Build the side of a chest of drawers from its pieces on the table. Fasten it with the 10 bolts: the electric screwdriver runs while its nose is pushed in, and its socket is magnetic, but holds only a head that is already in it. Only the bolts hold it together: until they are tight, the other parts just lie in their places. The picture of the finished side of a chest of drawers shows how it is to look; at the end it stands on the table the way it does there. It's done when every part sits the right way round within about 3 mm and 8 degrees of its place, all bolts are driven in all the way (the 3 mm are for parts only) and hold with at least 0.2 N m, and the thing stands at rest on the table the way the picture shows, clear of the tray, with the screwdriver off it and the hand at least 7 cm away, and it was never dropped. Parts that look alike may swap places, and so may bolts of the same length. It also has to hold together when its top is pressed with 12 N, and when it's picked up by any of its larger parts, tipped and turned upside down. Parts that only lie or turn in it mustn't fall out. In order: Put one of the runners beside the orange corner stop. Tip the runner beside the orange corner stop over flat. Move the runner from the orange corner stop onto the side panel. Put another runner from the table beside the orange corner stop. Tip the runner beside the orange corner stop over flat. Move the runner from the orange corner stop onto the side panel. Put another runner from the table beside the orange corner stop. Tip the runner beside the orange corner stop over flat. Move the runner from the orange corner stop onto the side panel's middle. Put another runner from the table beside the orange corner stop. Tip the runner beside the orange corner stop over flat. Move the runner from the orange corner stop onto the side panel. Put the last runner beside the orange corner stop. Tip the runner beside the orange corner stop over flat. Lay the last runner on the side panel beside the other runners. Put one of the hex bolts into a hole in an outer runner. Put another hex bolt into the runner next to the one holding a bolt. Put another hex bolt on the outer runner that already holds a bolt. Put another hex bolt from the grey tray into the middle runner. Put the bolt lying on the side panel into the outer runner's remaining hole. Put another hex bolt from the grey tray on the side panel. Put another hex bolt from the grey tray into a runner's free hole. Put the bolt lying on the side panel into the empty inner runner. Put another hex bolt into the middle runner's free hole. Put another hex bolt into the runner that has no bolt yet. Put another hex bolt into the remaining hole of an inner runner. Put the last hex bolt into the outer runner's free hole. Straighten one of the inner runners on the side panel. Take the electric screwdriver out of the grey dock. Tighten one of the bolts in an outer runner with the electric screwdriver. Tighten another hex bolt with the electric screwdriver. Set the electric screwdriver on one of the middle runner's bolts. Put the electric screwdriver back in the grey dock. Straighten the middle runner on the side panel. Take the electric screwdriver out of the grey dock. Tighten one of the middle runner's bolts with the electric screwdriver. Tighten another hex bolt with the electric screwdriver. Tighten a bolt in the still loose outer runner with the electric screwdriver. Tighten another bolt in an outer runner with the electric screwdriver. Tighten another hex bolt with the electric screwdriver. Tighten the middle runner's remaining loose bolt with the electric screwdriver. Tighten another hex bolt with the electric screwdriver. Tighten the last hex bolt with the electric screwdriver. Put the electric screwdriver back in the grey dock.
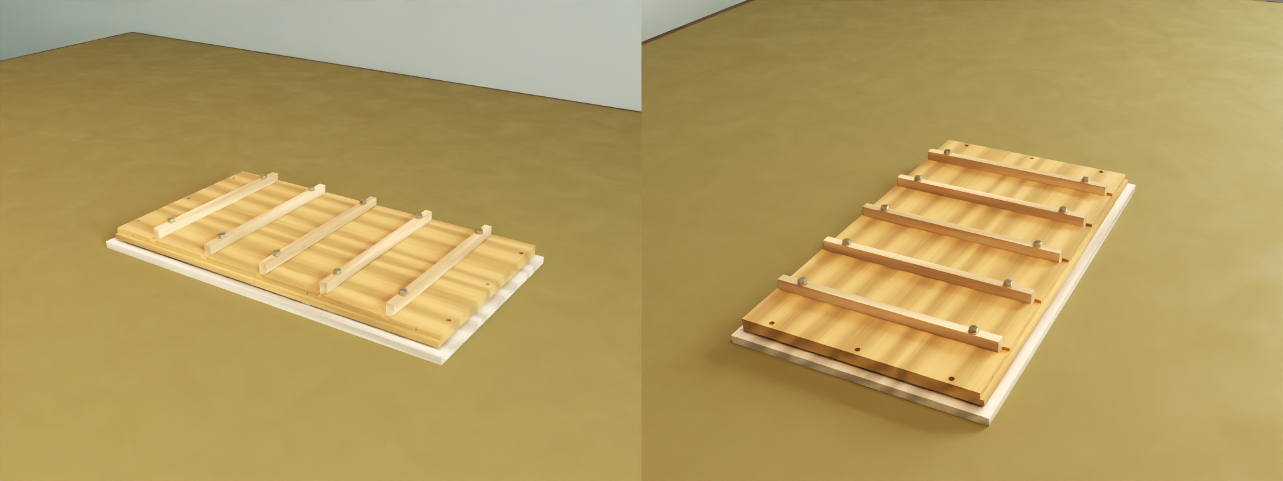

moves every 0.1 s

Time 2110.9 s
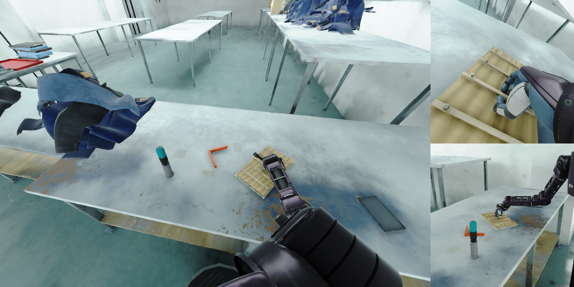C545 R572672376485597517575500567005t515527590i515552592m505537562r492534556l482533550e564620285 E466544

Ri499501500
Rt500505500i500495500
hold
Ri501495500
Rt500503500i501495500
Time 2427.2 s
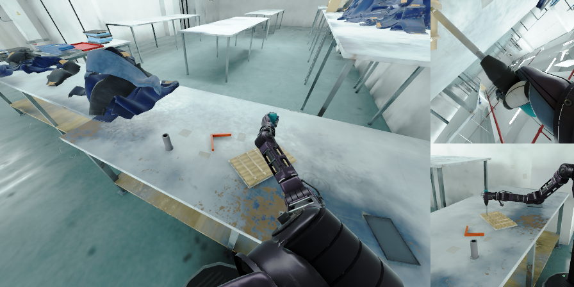C545 R577612402587501548452508587000t514538601i517543603m504539601r491539600l477551592e566612295 E466544

R500501498
R499503499
R499504499
R499504499
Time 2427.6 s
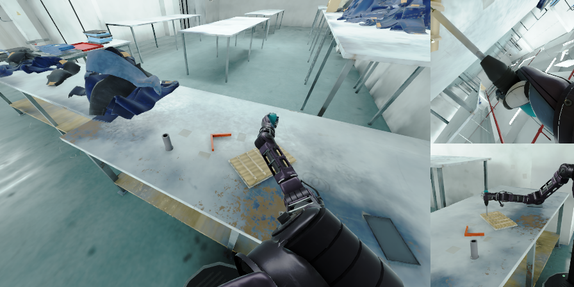C545 R577613402587501548452508587000t514538601i517543603m504539601r491539600l477551592e566612295 E466544

R500505499
hold
R499503499
R499502499
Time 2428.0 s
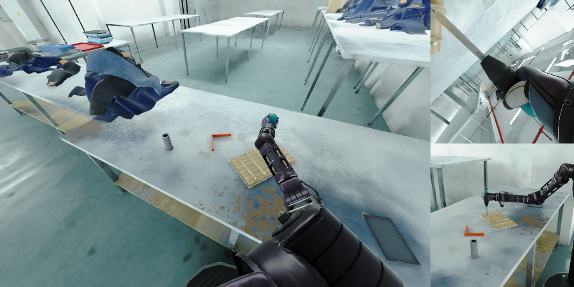C545 R578614402587502548452507587000t514538601i517543603m504539601r491539600l477551592e566613295 E466544

hold
R499502499
R499503499
hold
hold
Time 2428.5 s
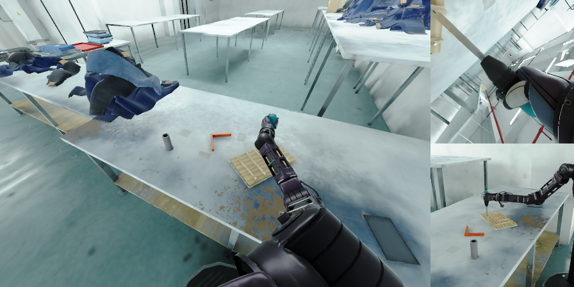C545 R578614402587502548452507587000t514538601i517543603m504539601r491539600l477551592e565613295 E466544

hold
hold
R499503499
hold
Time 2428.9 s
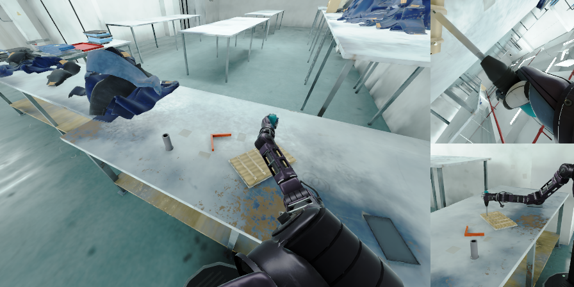C545 R578614402587502548452507587000t514538601i517543603m504539601r491539600l477551592e565613295 E466544

hold
hold
R499503499
hold
